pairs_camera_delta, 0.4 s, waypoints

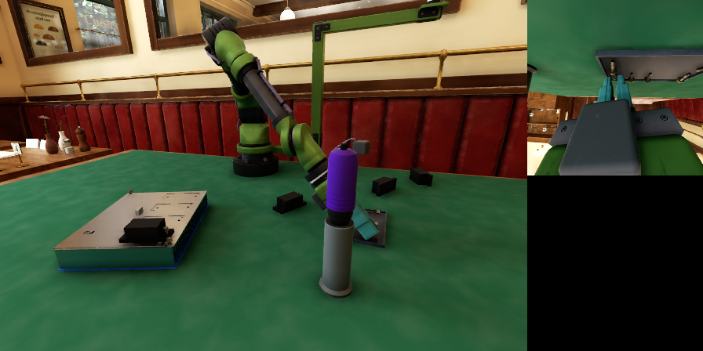R 199 102 494, 61 79 -11, 37 -15 92, 11. Camera 283, -4 -95 -31

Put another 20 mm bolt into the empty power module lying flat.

position x=-2 y=-15 z=+0 rotation rx=-0.1 ry=-0.5 rz=-0.1 grip=-11
